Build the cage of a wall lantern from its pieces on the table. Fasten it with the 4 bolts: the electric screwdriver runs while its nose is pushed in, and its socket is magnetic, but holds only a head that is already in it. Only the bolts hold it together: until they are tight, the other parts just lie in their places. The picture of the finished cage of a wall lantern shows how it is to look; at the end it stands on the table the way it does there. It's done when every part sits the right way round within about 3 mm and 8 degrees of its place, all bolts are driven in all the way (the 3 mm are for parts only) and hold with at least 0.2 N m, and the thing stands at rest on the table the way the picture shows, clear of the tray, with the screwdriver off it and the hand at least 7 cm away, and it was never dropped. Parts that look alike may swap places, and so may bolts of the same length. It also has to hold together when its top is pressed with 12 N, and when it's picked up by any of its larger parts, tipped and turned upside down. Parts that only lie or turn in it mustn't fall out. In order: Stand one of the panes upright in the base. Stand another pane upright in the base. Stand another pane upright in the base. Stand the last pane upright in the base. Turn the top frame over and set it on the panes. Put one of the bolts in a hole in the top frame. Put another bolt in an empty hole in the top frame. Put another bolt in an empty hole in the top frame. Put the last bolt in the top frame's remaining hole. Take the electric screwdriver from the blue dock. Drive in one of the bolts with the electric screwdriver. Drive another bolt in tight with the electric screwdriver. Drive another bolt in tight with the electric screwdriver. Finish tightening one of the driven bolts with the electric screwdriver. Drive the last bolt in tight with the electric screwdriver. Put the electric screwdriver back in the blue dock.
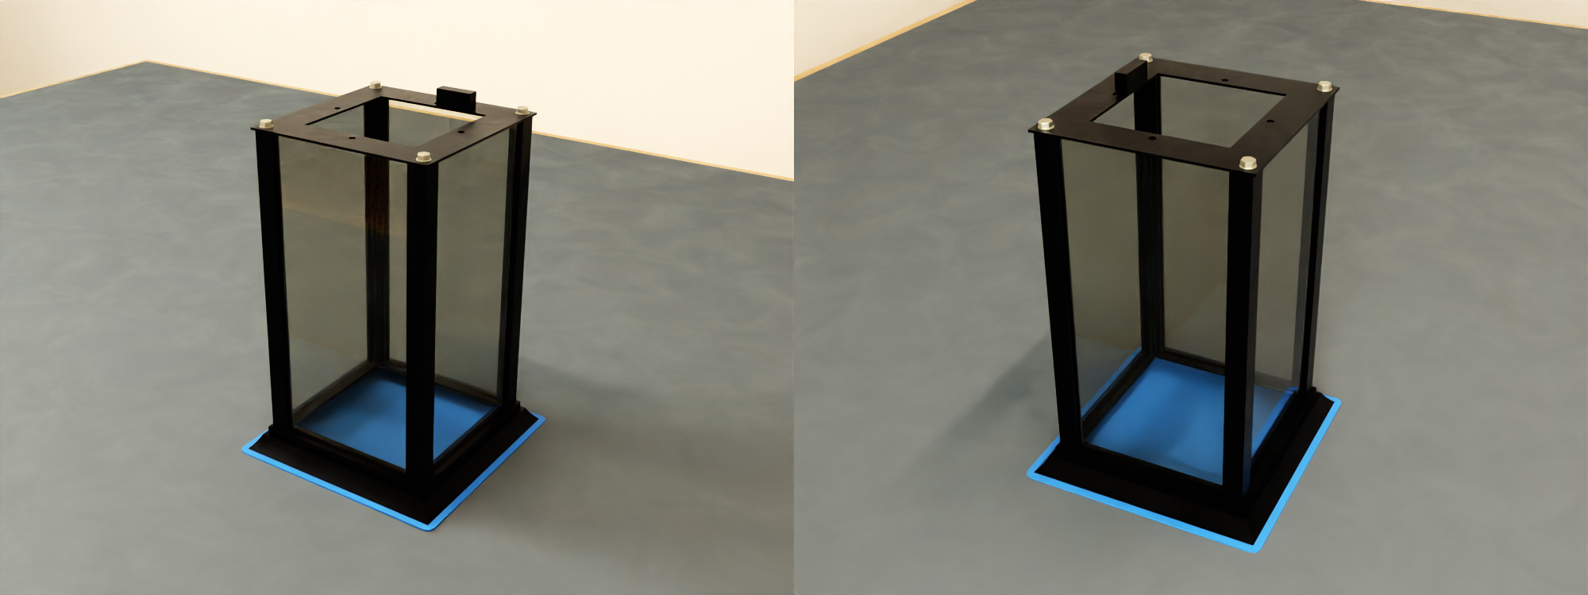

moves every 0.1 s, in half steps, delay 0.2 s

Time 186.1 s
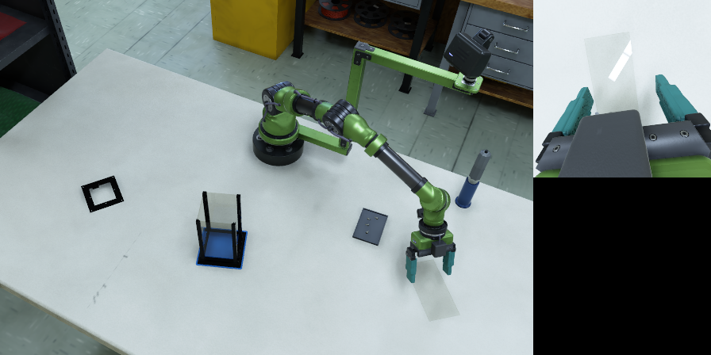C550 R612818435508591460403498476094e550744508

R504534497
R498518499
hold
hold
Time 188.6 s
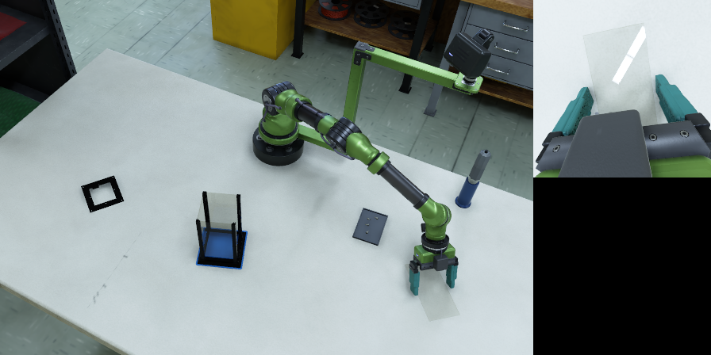C550 R616831434509591459402500478094e553755504

R500504500500500500460
R498504499500500500490
R498504499500500500490
R498504499500500500490
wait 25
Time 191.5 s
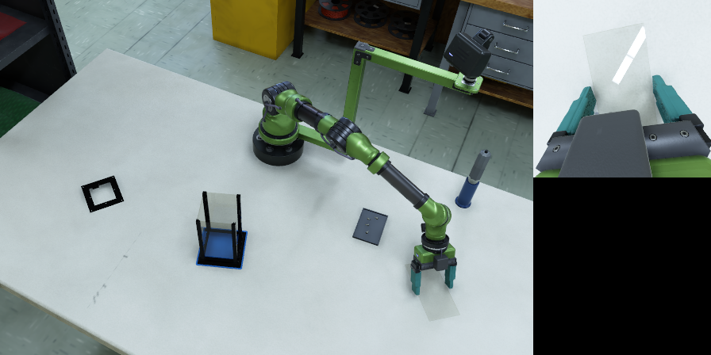C550 R616831434509591459402500478085e553755504

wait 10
R498494499
R496476503
R483458507502496505500
R455452513506490519500
R428454517509484527500
R411456520511480531500
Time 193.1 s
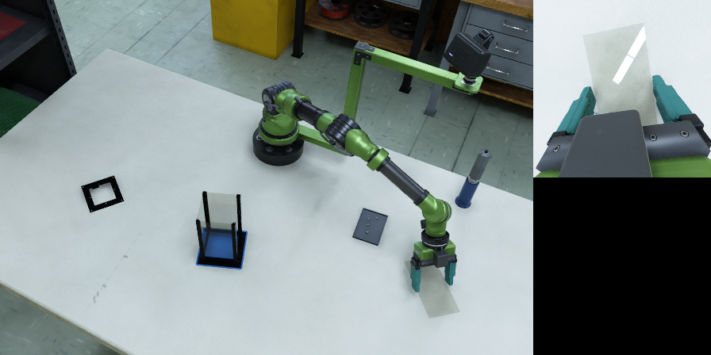C550 R614826435508591459403498477085e551752505

R405458519514478534500
R403460518516478535500
R402462519517478533500
R400464523517478533500
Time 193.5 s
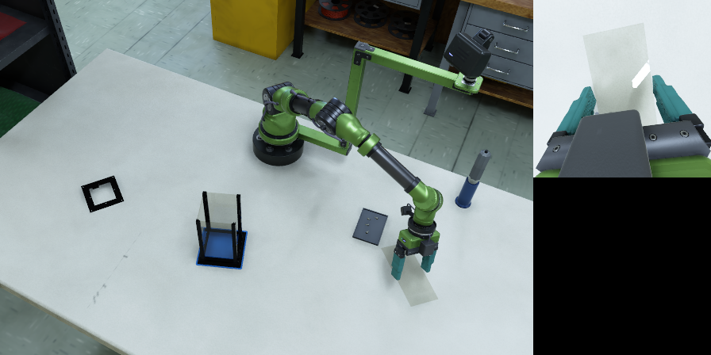C550 R596817439493594467410480462085e544740507

R400470525518478534500e467466512
R400474528521478533500
R400476528522478532500
R397480526524478532500
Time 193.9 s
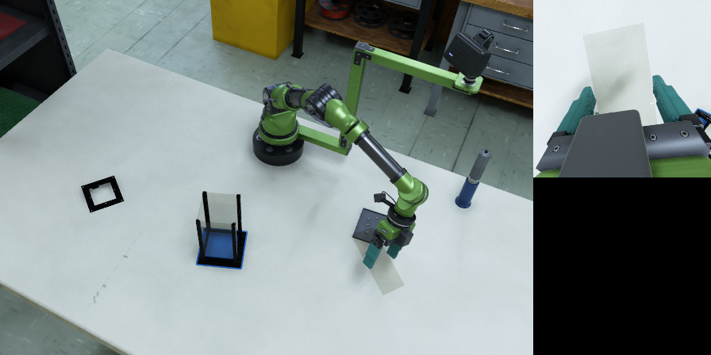C550 R574809444475594476425465444085e537731510

R397486526524478532500
R401490526526478532500
R400490525526478532500
R399492527527480530500
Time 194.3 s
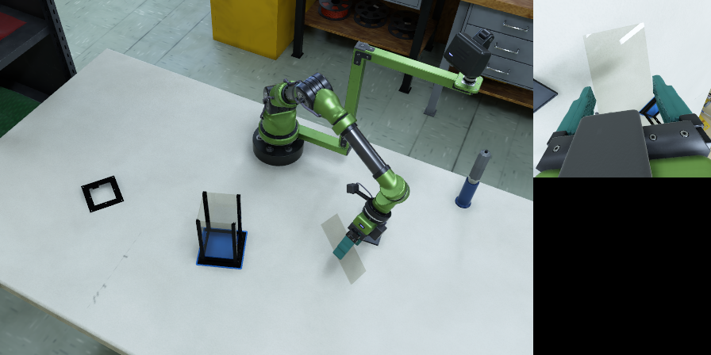C550 R553805450456589486445461426085e531725513

R397494526530482529500
R394496522532482530500
R396500523533482528500
R400504523532482525500e479498496
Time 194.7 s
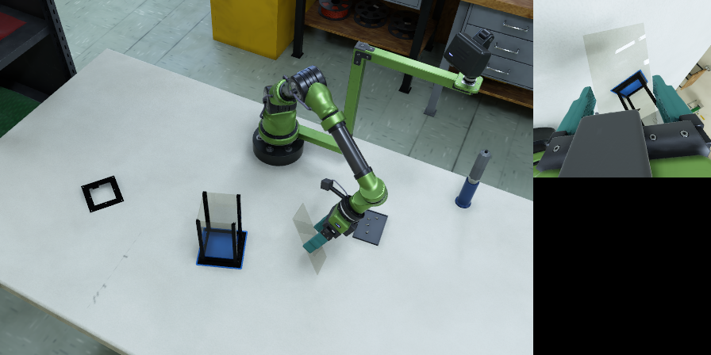C550 R533803455441581494463467413085e527722515

R403508522532484525500
R408514522533486524500
R418518519528490519500
R435520514518494514500
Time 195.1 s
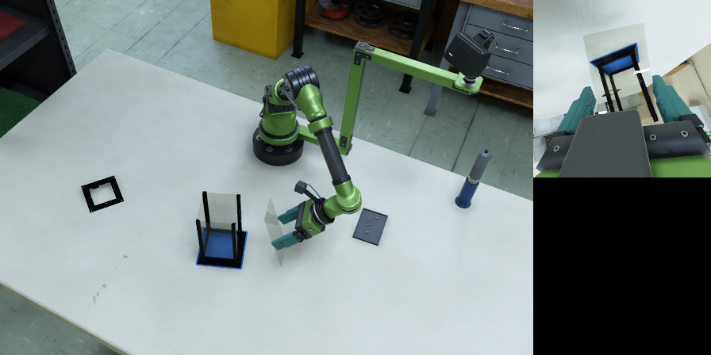C550 R508804460425565504483487402085e523722515

R452520509508496506500
R468518506
R479514502
R490506502
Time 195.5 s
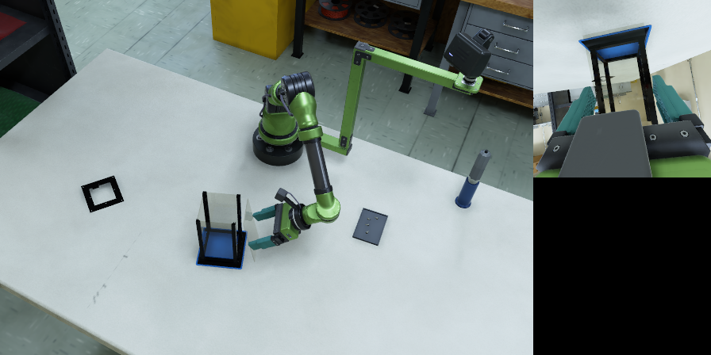C550 R493808464418556509490500401085e521723512

hold
hold
hold
hold
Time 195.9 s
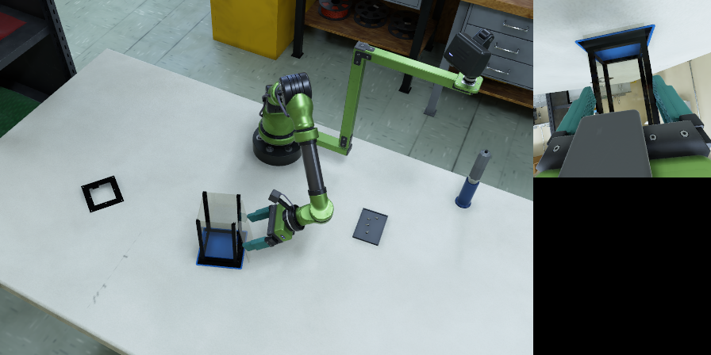C550 R490810464418556509490500401085e519724512

hold
hold
hold
hold
hold
hold
hold
hold
hold
R500500500
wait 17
R500500500
R500504500
R499506502
R497504501
R497504501
hold
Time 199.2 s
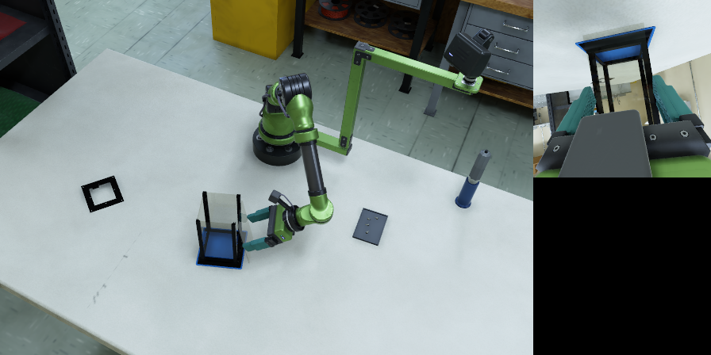C550 R490811464418556509490500401085e519724512

hold
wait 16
R498500499502500501514
hold
hold
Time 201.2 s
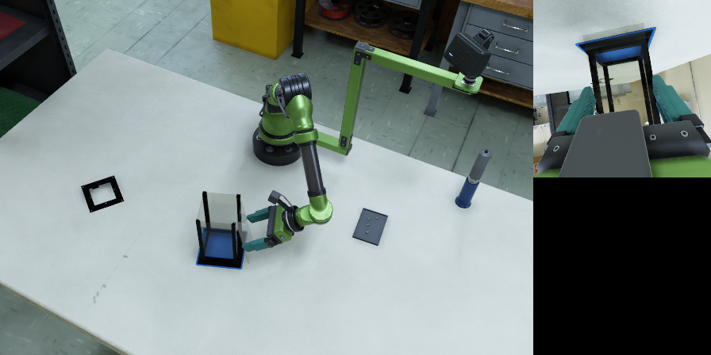C550 R490812465418556509490500401085e519724512

hold
hold
hold
R502500501
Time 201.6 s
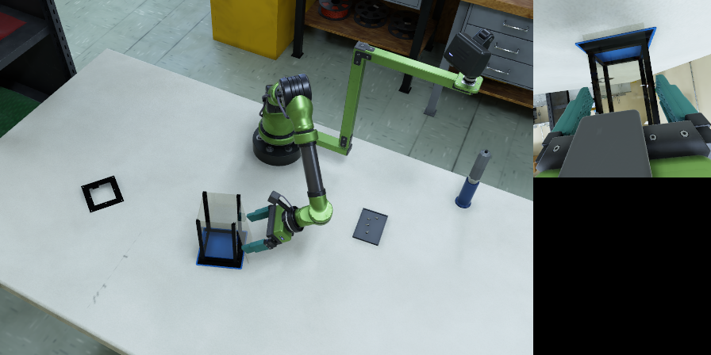C550 R489811464418556509490501401094e519724511

R509488500496502498500
R521474499491506495500
R519450498482512486500
R510428498471522478460
R503420499466528474460
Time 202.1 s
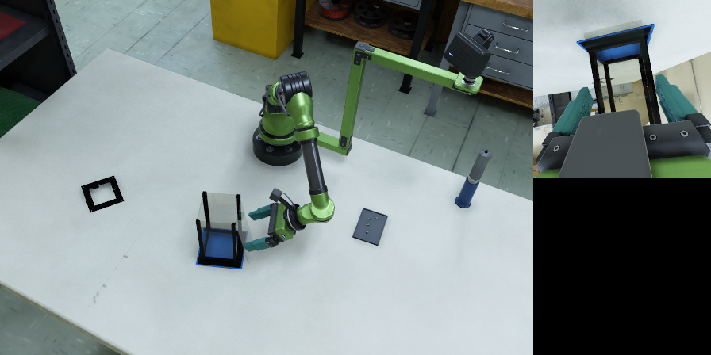C550 R492809465419558509487498401094e520723513

R504424502467530472460
R504434502467532472500
R500442500470536471460
R495450502473536470460
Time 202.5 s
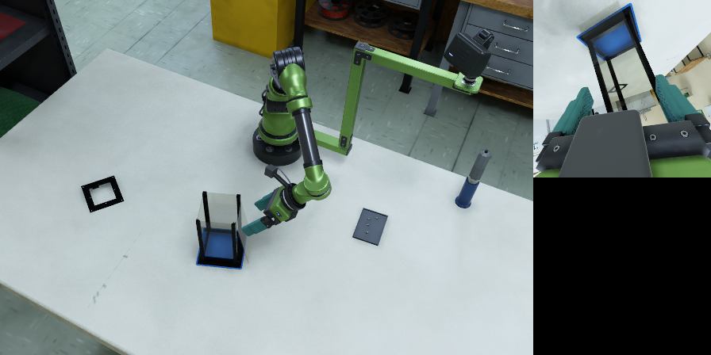C550 R493792464433574508467479408087e515713526

R492458503474538471468
R491466500476540472500
R491472500479540471500
R491478500482540470500
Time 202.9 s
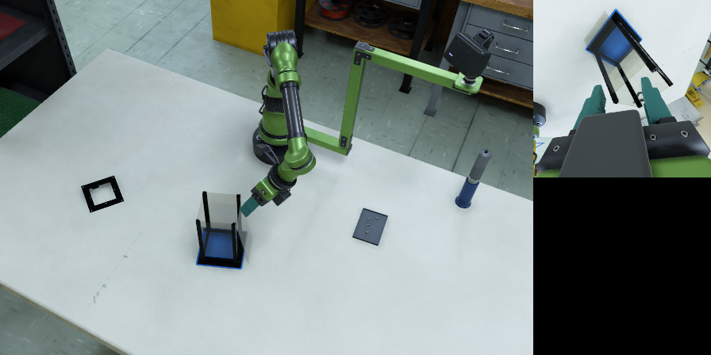C550 R493781465453588506437471427049e511708535

R491484500486540470500
R488492501488542471500
R486500502489544469500
R484508501491544469500
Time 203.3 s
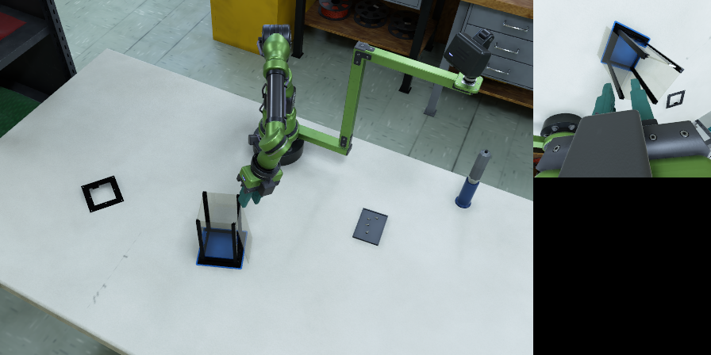C550 R491776465476597503413480455026e507706539

R484512501493544470500
R483522502498542470500
R480534503499540470500
R483540502499530479500
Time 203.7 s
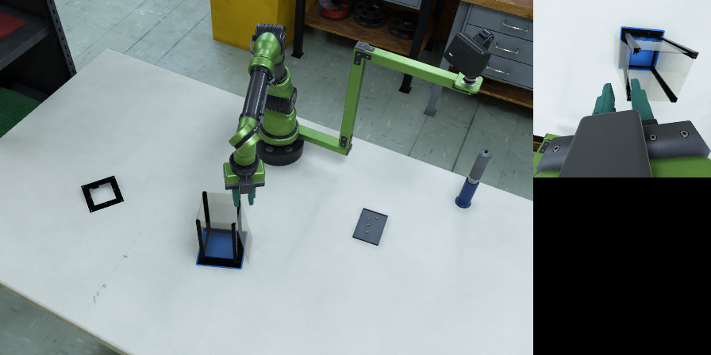C550 R487777465499600500401500488026e503706539

R489540503500514491500
R494530504500504496500
hold
R500502500
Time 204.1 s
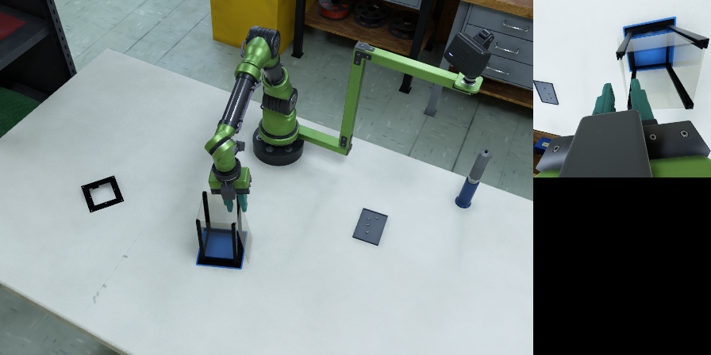C550 R484785466515599499402515510026e499708537

hold
hold
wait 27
R503510499
R506530496
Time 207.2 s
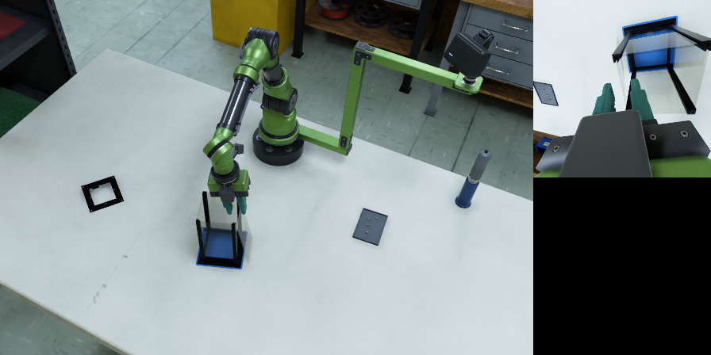C550 R484787466516599498402516510026e499708537

R509548496
R510558498
R511558501499500497500
R511546501
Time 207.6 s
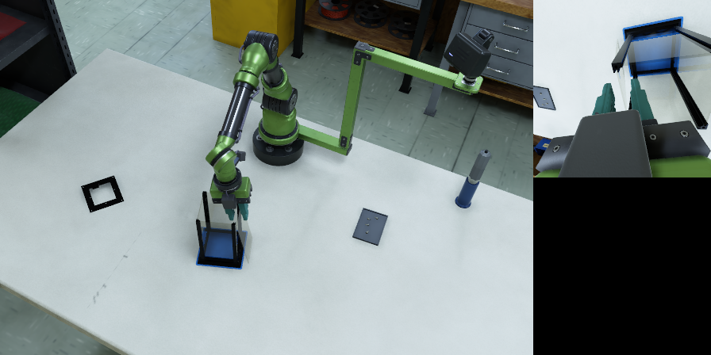C550 R485794465516599499402516510026e498709535

R507532499
R504518497
R501510498
hold
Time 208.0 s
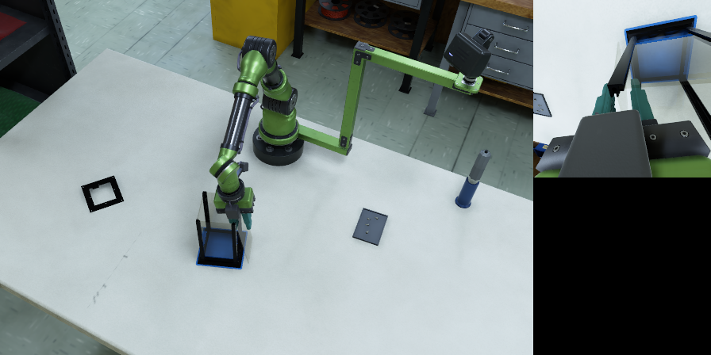C550 R487803465517599498402517510026e497711532

hold
R499500502500500500474
hold
R500500500
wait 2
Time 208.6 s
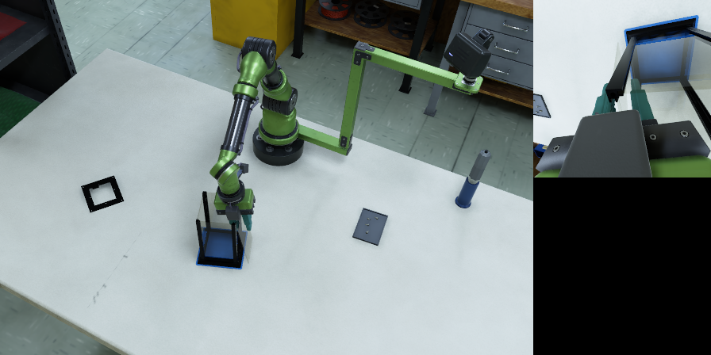C550 R487804465517599498402517510026e497711531

hold
hold
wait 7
R501488498
R502466496
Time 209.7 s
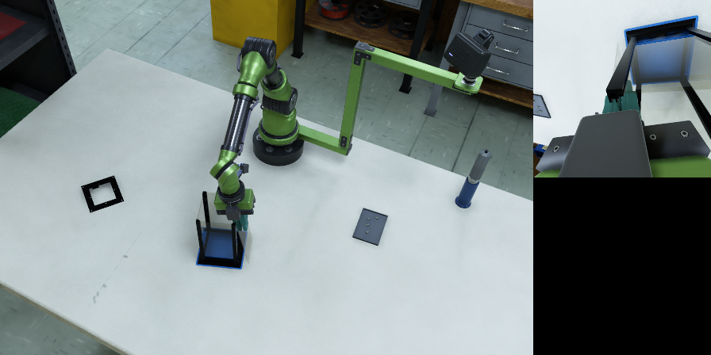C550 R487804465517599498402517510006e497711531

R502444496500500504500
R502426501498500508500
R502416505497498510500
R503412504498498513500
